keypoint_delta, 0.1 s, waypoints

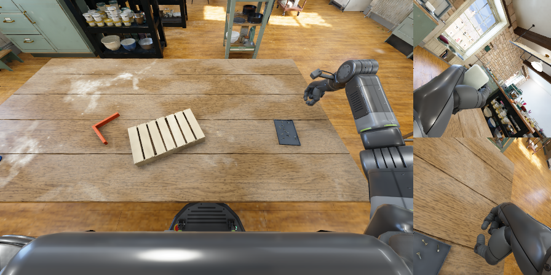R 477 470 490, -2 99 -15, 15 15 98, 3, tips 18 34 107, 18 60 108, 6 43 74, -10 40 66, -21 39 59. L -841 212 318, 0 -7 100, 99 14 1, 0, tips 35 -65 102, 19 -35 72, 5 -34 72, -9 -30 68, -21 -29 67. Base. Head 0 53. Camera 1321, 0 85 53, 100 0 0

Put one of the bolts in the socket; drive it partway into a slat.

R500500502500499496501500505t500500500i500501499m500500500r500500500l500500500 L500499502500502500500502500t497490493i501491482m499491479r499489477l499488477 B525432500 E501500
